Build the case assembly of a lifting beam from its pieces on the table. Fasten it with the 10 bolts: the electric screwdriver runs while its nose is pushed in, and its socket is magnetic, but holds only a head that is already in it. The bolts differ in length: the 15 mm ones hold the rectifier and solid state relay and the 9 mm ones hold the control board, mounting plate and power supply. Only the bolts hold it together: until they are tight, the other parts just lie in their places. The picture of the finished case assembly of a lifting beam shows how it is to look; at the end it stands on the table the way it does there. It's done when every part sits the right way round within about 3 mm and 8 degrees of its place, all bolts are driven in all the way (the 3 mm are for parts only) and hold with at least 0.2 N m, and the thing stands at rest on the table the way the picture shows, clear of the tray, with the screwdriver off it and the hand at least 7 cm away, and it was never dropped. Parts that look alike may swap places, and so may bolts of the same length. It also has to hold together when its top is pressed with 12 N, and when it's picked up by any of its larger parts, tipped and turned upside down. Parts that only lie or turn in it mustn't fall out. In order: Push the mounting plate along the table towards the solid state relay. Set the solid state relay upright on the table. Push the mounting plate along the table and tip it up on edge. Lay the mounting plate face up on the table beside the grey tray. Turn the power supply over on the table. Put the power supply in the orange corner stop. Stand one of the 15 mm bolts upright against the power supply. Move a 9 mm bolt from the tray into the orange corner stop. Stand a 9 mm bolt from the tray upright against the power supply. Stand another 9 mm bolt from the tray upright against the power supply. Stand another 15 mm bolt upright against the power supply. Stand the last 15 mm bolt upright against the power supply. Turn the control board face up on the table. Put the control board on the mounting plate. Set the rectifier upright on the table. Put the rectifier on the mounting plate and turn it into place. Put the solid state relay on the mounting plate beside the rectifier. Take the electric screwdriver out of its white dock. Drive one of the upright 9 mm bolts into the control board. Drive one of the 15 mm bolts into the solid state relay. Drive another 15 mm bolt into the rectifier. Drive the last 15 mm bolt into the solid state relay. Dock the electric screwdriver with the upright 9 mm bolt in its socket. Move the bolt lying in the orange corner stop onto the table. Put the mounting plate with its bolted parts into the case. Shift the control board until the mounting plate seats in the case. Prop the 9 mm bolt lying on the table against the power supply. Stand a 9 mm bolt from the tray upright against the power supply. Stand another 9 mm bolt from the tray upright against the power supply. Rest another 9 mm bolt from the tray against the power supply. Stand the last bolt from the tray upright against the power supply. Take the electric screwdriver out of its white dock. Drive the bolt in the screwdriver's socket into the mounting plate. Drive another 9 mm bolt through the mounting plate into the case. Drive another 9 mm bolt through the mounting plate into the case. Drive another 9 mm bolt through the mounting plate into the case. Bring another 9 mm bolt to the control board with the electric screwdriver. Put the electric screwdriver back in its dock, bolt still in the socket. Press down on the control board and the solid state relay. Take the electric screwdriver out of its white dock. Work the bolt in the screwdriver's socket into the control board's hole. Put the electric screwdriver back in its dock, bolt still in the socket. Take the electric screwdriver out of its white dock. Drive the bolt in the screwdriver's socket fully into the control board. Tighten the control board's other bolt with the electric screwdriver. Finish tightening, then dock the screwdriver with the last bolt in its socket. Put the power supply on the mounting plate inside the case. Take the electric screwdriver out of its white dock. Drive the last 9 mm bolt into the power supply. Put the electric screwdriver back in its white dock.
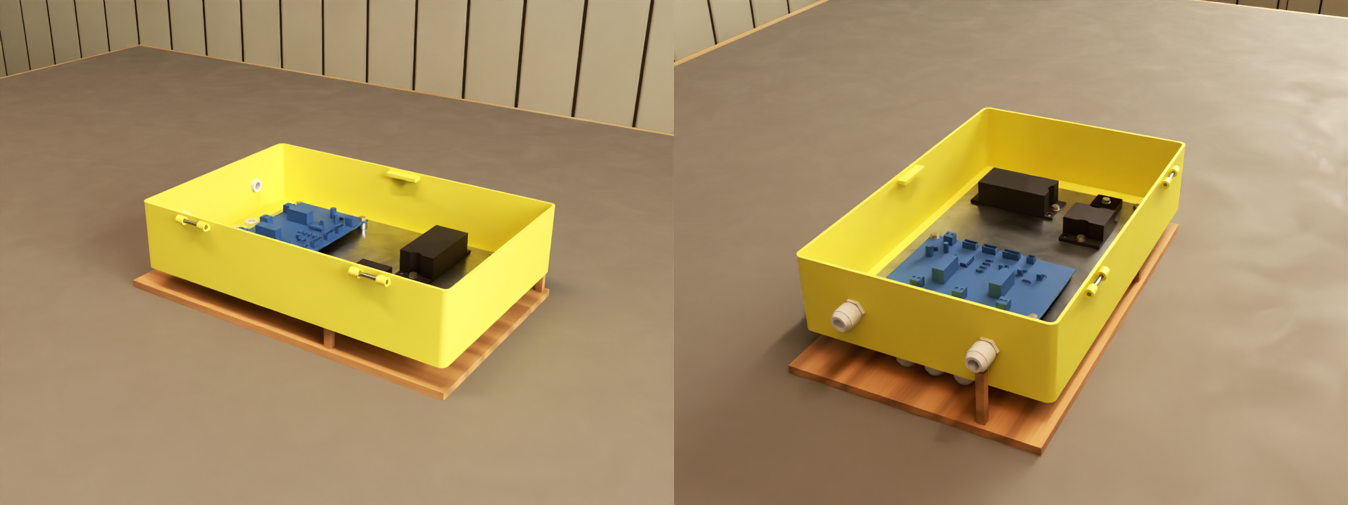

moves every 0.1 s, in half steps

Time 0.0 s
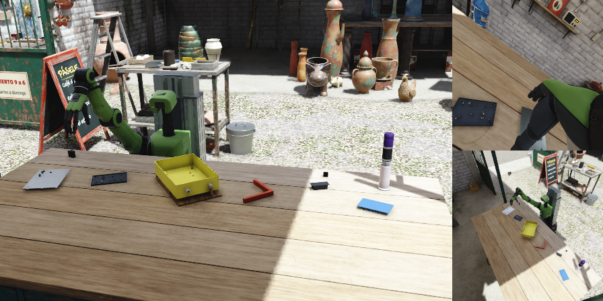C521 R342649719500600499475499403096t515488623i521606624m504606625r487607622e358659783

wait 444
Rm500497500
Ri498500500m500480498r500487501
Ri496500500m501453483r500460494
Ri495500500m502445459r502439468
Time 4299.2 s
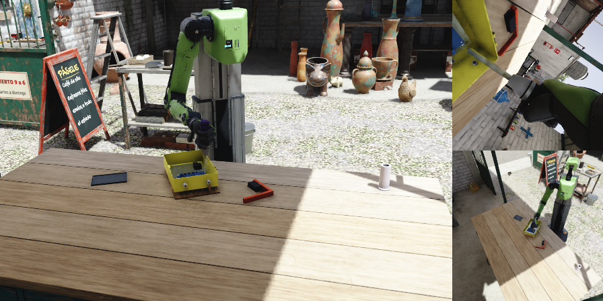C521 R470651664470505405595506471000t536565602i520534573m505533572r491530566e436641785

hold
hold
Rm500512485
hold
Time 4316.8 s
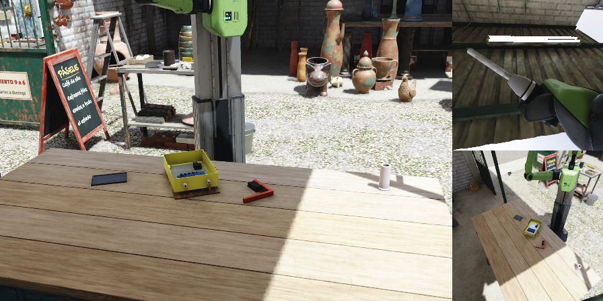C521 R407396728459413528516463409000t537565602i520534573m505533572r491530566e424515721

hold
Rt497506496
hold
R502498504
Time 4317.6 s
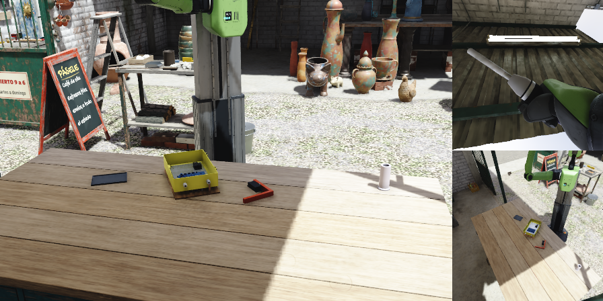C521 R407396728459413528516463409000t536565602i519534572m505533572r491530566e424515721

hold
hold
hold
Rm500512485
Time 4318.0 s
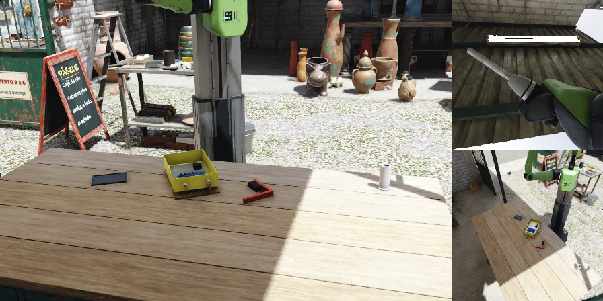C521 R407396728459413528516462409000t536565602i519534572m506533572r491530566e424515721

hold
hold
hold
hold
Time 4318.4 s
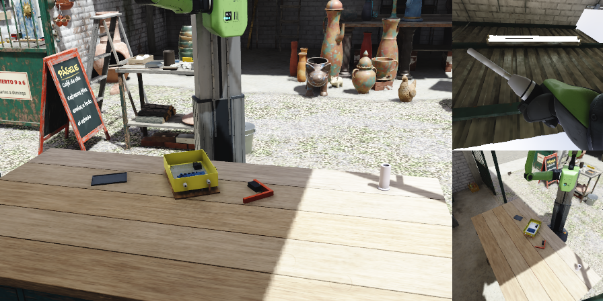C521 R407396728459413528516462409000t536565602i519534572m506533572r491530566e424515721

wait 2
Ri503510481
hold
Rm499512485
hold
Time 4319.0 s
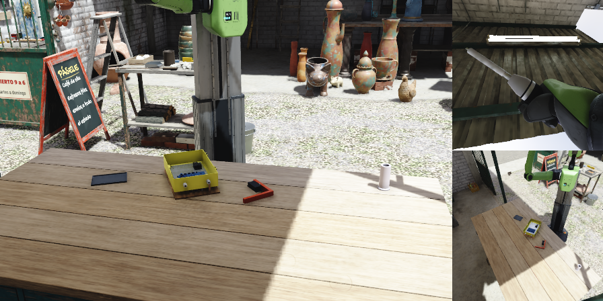C521 R407396728459413528516462409000t537565602i520534573m505533572r491530566e424515721

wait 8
Rm500512486
Rr499514488
hold
hold
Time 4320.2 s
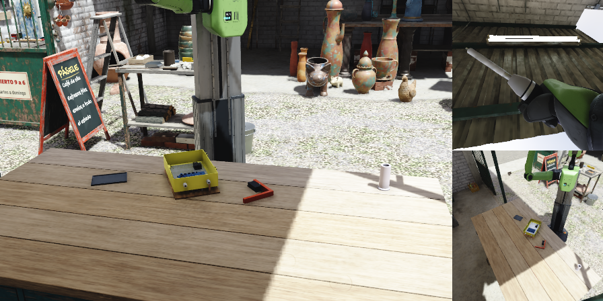C521 R407396728459413528516462409000t536565602i520534573m505533572r491530566e424515721

Rt497504498
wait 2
Rm501512485
hold
R500498500
R499502494500506504500m500512485
R498510486500514509500
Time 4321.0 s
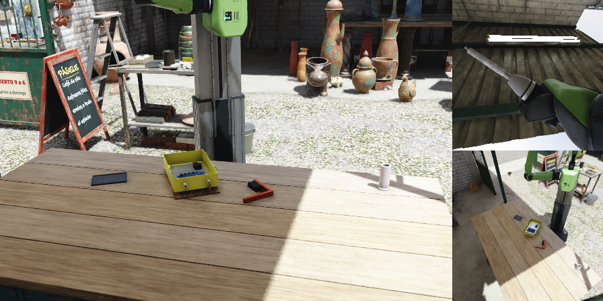C521 R407396728460413529515463409000t537565602i520534573m506533572r491530566e423516721

R497516479501520515500
R497520475500524520500
R501522475500526522500
R507524477499526527500t498505497
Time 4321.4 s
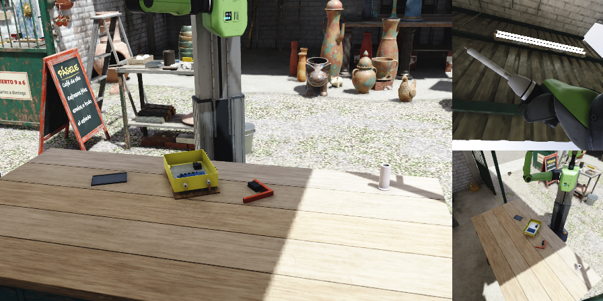C521 R407400723474409533506464407000t536565602i520534572m506533572r491530566e415524725

R514526478500526529500
R518526478501526530500i502511482
R521526479501524530500
R523528478501522530500m499512485
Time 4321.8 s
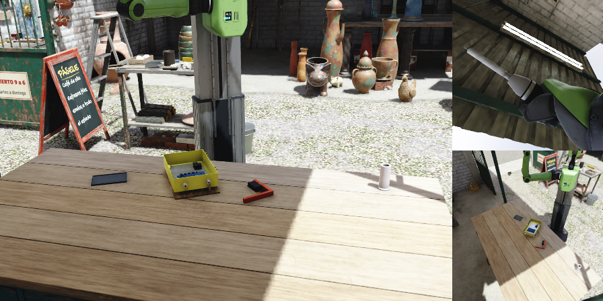C521 R411406718502406535495465406000t537565602i519534573m506533572r491530566e405531732

R526528479502520532500
R528528480502516532500
R528526485500514529500
R525522488501512526500m500512485
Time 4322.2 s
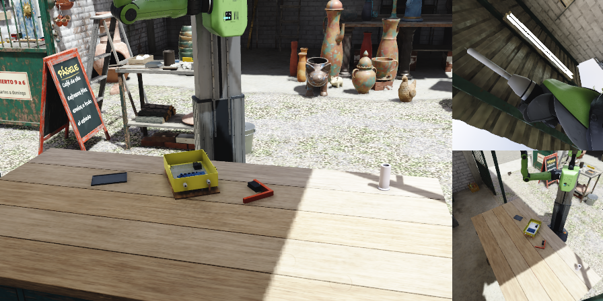C521 R417412713526409532491464407000t537565602i519534573m505533572r491530566e397533740

R522518490501510522500
R516514492501506517500
R510508498500504509500
hold
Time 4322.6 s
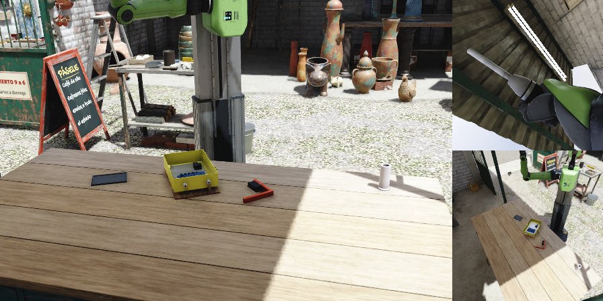C521 R421415711538413530491464407000t537565602i519534573m505533572r491530566e394533745

R502500504499500503500
hold
Rt497505497
hold
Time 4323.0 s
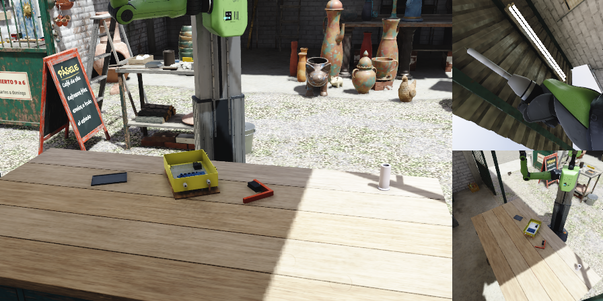C521 R421415711539413530491464407000t537565602i519534573m505533572r491530566e393533745

hold
hold
Rt497505498
hold
Ri503511482
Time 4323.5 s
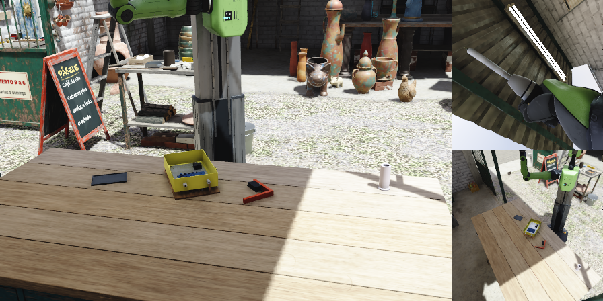C521 R421415711539413530491464407000t537565602i519534573m505533572r491530566e393533745

hold
Rr498513488
hold
Rm501512485
hold
hold
Rt497506496
Rm500512485
hold
hold
hold
hold
hold
Rr499514488
hold
hold
hold
Rm499512485
hold
hold
hold
hold
hold
hold
Rt498505497m500512484
hold
hold
hold
hold
hold
hold
Rm501512485
hold
hold
Rm500512485
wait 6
Rt497505498
hold
hold
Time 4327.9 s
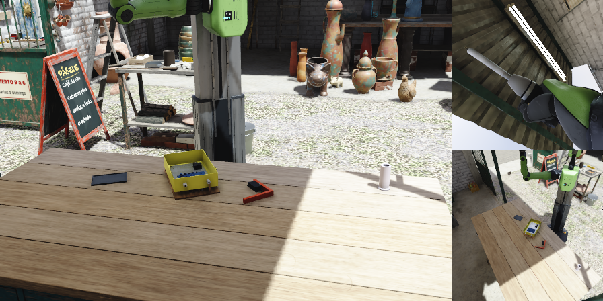C521 R421415711539413530491464407000t537565602i520534573m506533571r491530566e393533745

hold
Rm499512485
hold
hold
Rt497506496
Rm500512485
hold
hold
Rr499514488
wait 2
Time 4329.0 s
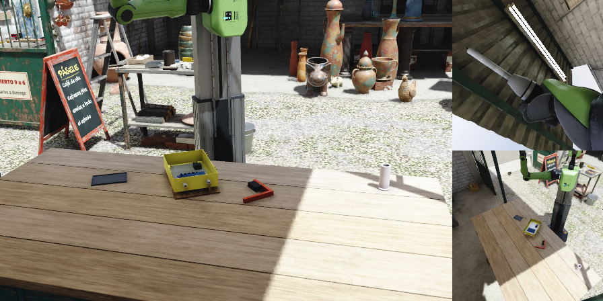C521 R421415711539413530491464407000t537565602i520534573m505533571r491530566e393533745

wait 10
Rm501512485
hold
hold
hold
hold
Rm500512486
hold
hold
Rt497505497i502511481
hold
hold
Rm499512485
hold
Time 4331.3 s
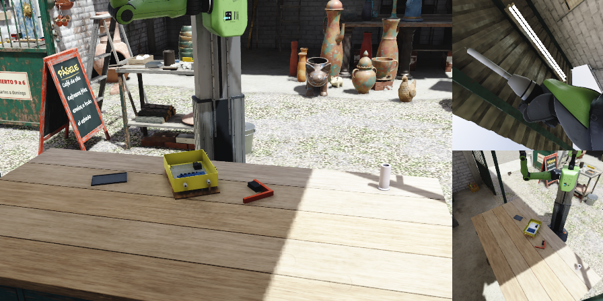C521 R421415711539413530491464407000t537565601i519534573m505533572r491530566e393533745

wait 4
Rt497505498m500512485
hold
Rr498513488
hold
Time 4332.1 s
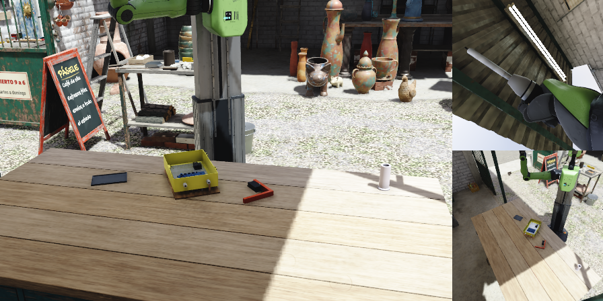C521 R421415711539413530491464407000t536565602i519534573m505533572r491530566e393533745

hold
hold
hold
Rt497506496
hold
Ri503511482
Rm501512485r499513488
hold
hold
hold
Rm500512485
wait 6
Rr499514488
hold
hold
hold
hold
Rm499512485
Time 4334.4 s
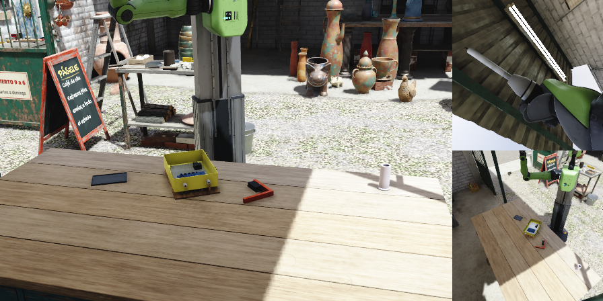C521 R421415711539413530491464407000t536565602i519534573m506533572r491530566e393533745

hold
hold
Rt498505497m500512485
hold
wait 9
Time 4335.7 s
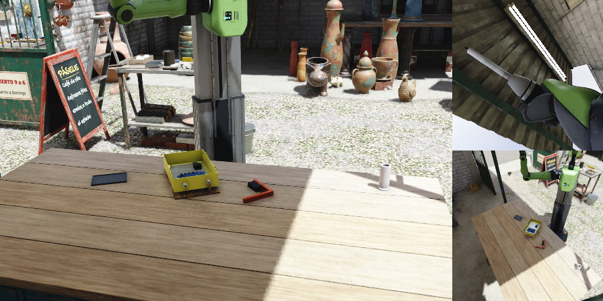C521 R421415711539413530491464407000t537565602i520534573m505533572r491530566e393533745

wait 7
Rm501512485
hold
hold
R504502500
R510510484504494498500
R516522464510488498500m500512485
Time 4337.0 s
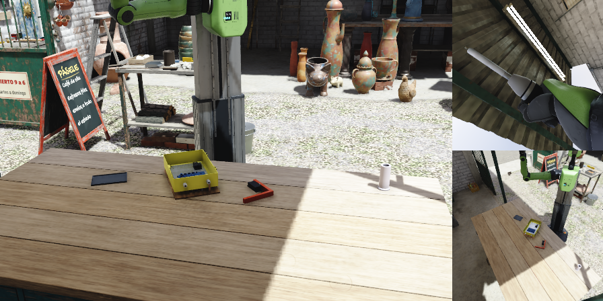C521 R422417709537412529493466406000t537565602i520534573m506533572r491530566e394534744

R519532447515484495500
R521538441517484494500
R522542443515482495500
R523546445515482495500t497505497
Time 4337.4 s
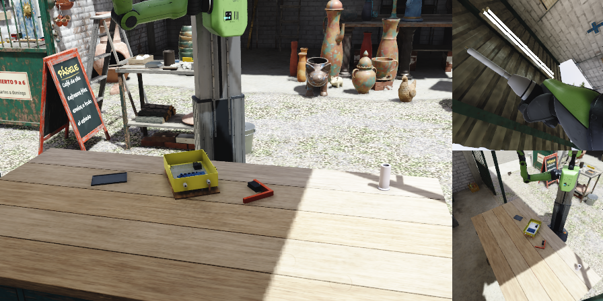C521 R426425696530407523504477403000t537565602i520534573m506533572r491530566e397538741

R521546446515482495500
R522548448517482494500m499512485
R520548449517484494500
R522548452517484494500
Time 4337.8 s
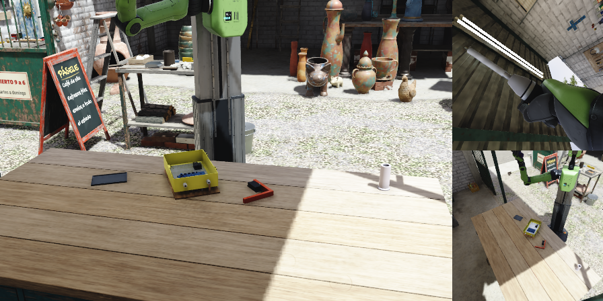C521 R430435684523404515515489402000t537565601i520534573m505533572r491530566e400544738

R522550452517484494500
R522552454517484494500
R521554455517484494500
R520556457516484492500
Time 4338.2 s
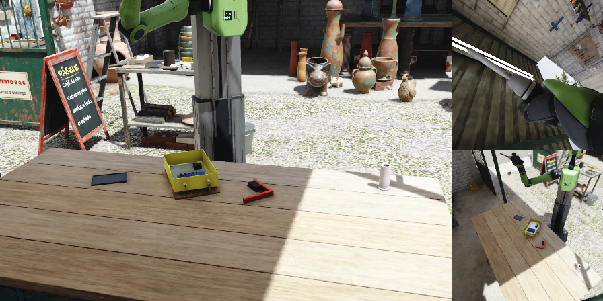C521 R434446673516401505526500403000t537565601i520534573m505533572r491530566e403550737

R521556459516486492500
R520556462516486492500
R520558464516486492500m500512484
R519560465518486491500
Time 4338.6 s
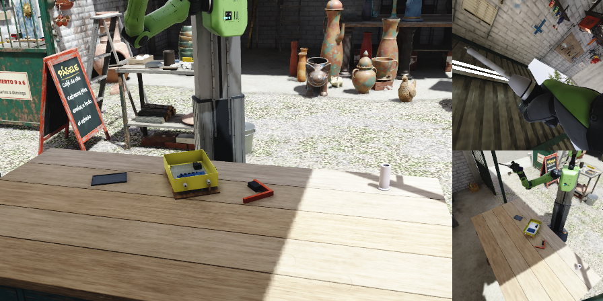C521 R438458664510401494536509407000t537565601i520534573m505533571r491530566e406556737

R520560466518486491500
R518562467517486490500
R519564469517488490500
R519564471515488490500
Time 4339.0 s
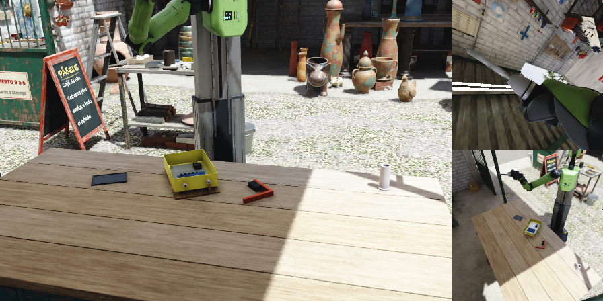C521 R441472656504402482546518413000t537565601i520534573m505533571r491530566e409562737

R521564475515488490500
R519564475517488490500
R518566478517488490500m501512485
R517566481517488490500
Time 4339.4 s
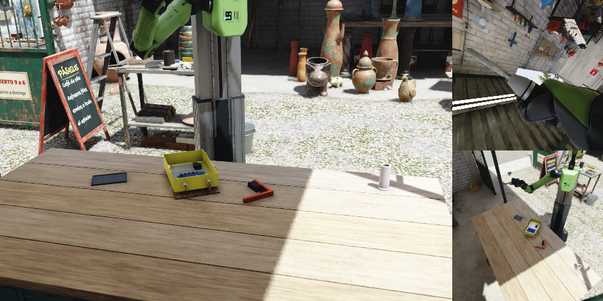C521 R445486650498404471555524420000t537565601i520534573m506533571r491530566e413569739

R517566481517490490500
R516568483517490490500m500512485
R516570483517490490500
R516568486517490490500
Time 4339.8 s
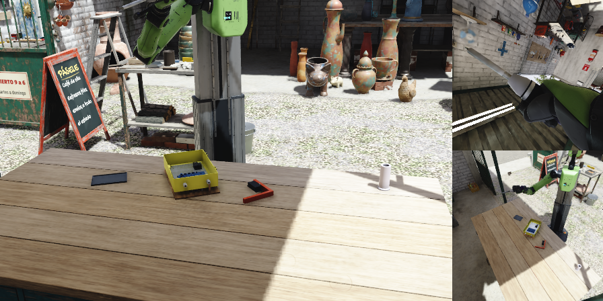C521 R448501645494409459562529427000t537565601i520534573m506533571r491530566e415575741

R516568488518490487500
R515568490518490487500
R516568492516490488500
R515570495517492490500
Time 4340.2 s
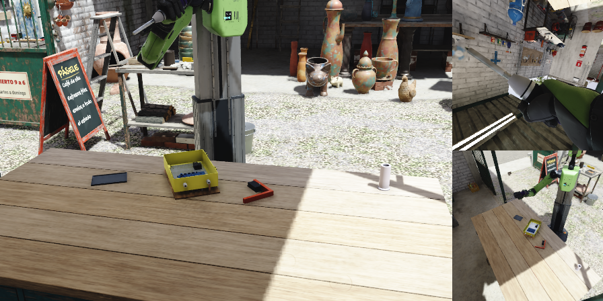C521 R451516642489416447570531436000t537565601i520534573m506533571r491530566e418581744

R515570495518492487500
R516570497518492487500
R515570499518492487500
R514570502518494487500m499512485
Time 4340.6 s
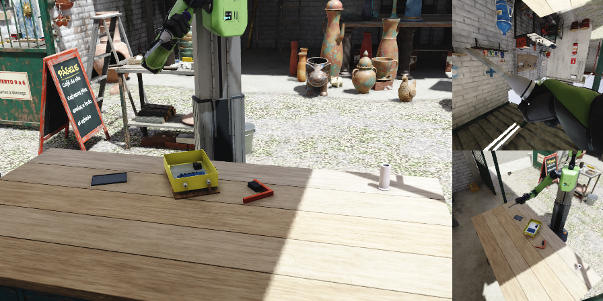C521 R454531640485424436576532444000t537565601i520534573m506533571r491530566e421586748

R515570504518494487500
R514570507518494487500
R515572508518494487500
R514572511518494487500
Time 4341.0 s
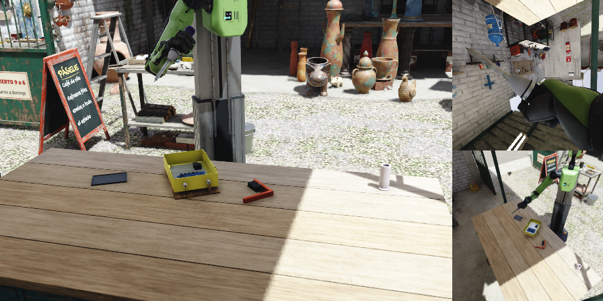C521 R458547640481435427581531451000t537565601i520534573m505533571r491530566e423592753

R514572511518494487500
R512572512518494487500
R513570514518496487500m500512485
R512568516518496487500
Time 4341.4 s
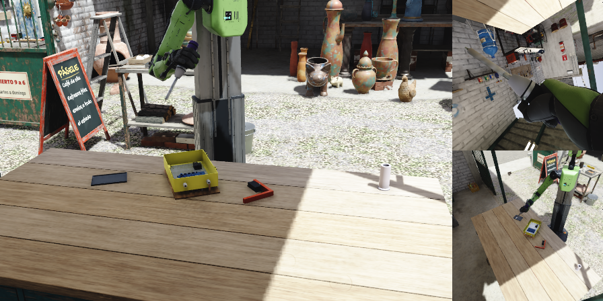C521 R460563642478446419586529458000t537565601i520534573m505533571r491530566e426597758

R514568520518496487500r498513488
R512570521517496485500
R513568523519496484500
R512568525520498486500
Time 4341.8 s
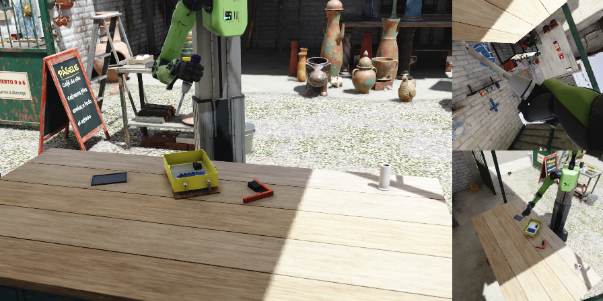C521 R463578645475459412590525463000t537565601i520534573m505533571r491530566e428601764

R513566527520498486500
R511568528519498484500
R509566529517498485500
R510566531517498485500
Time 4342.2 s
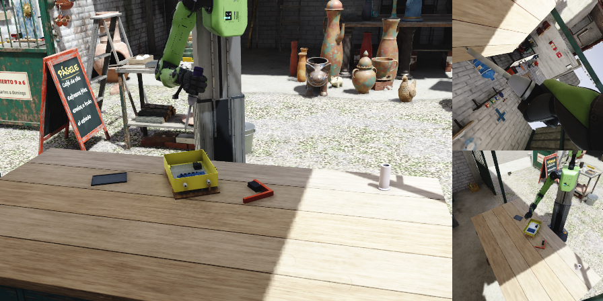C521 R465593650473473407592520468000t537565601i520534573m505533571r491530566e431604770

R511566532520498486500
R512564534520500486500m500512486
R511564537520500486500
R510562540519500484500r499514488
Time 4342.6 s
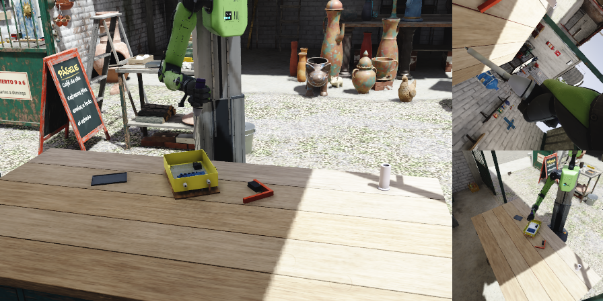C521 R467607657471489405594515470000t537565601i520534573m505533572r491530566e433607777

R510560540519500484500
R510556540517500485500
R507548534515500489500t496505498
R507538528512500492500
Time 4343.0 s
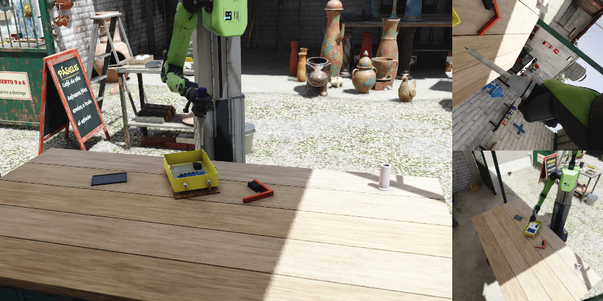C521 R469619663471501404595509471000t536565602i520534573m505533572r491530566e435609784

R504520518508500494500
hold
hold
Rt497506497i502511482
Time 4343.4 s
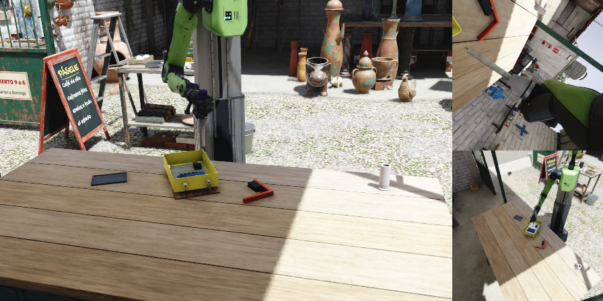C521 R470621665470504405595508471000t536565602i519534573m505533572r491530566e435610786

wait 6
Rt497505496
Rm501512485
hold
hold
Rm500512485
hold
hold
Rt498504498
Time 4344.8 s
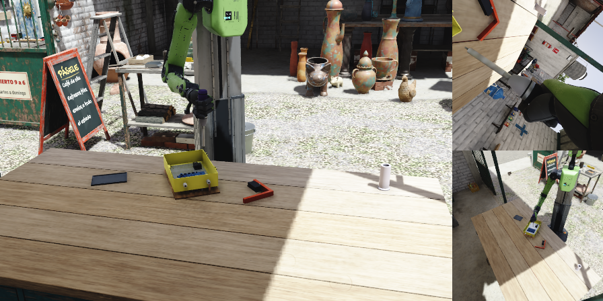C521 R470621665470504405595508471000t536566601i519534573m506533572r491530566e435610786

hold
hold
Ri503510482
hold
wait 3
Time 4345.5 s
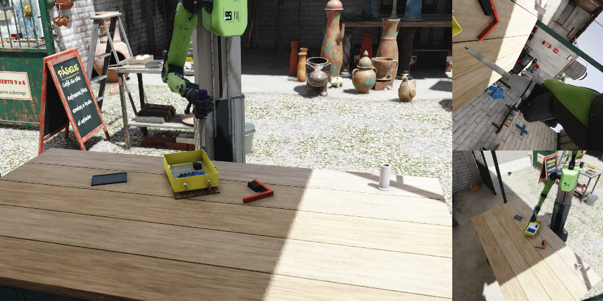C521 R470621665470504405595508471000t537566601i520534573m506533572r491530566e435610786

Rm499512485r499514489
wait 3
Rm500512485
hold
Rt498504498
hold
Rr498513488
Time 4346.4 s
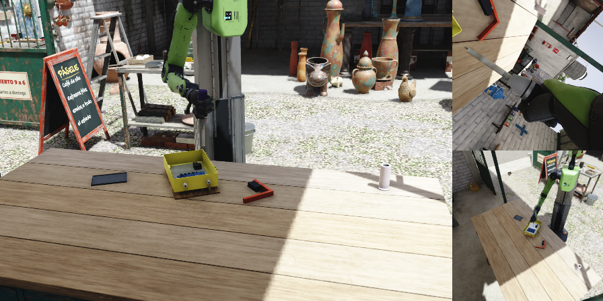C521 R470621665470504405595508471000t537565601i520534573m505533572r491530566e435610786

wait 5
Rt497504499
hold
hold
hold
Rt497504497
Rr499514488
hold
R500494504
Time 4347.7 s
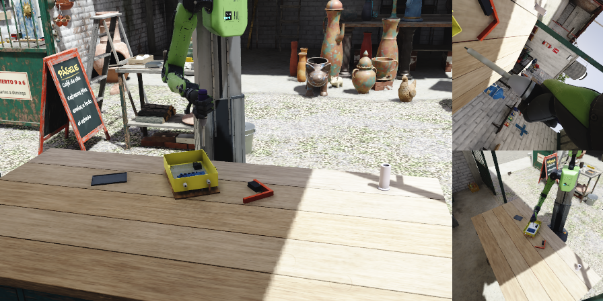C521 R470621665470504405595508471000t537565602i520534573m505533572r491530566e435610786

R500484504t497504498
R500470504
R501456502
R500440500
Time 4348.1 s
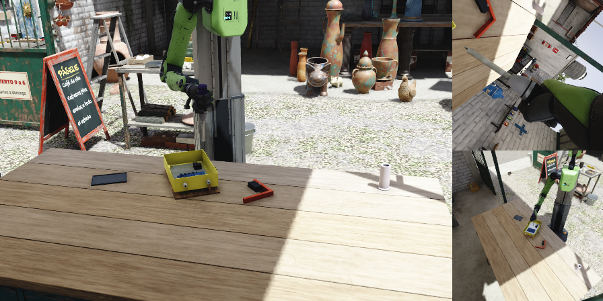C521 R470614665470504405595508471000t537565602i520534573m505533572r491530566e434609785

R500422500502502499500m501512485
R495410489503504501500
R488408470503508501500
R475416448501512502500t497505498m500512485
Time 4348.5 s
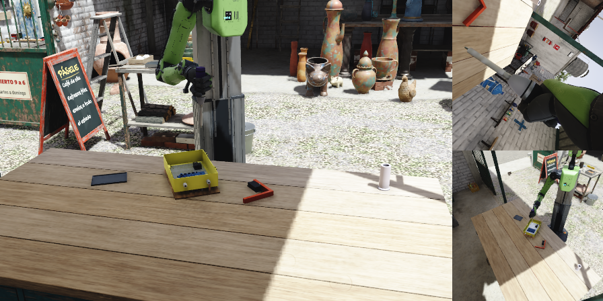C521 R468596661466504406594509467000t537565602i520534573m506533572r491530566e430606779

R465430430501514502500
R456444421501516502500
R453454418503518501500t497505497
R448464418503518501500i502511482
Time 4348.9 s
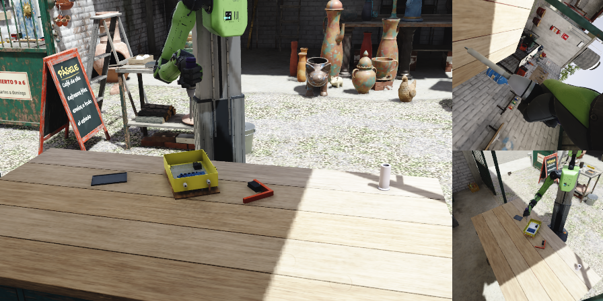C521 R458585644455504411589511456000t537565602i520534573m506533572r491530566e430601763

R444470418500516500500
R439476423500516500500
R435480427501516497500
R434486436500514496500m499512485
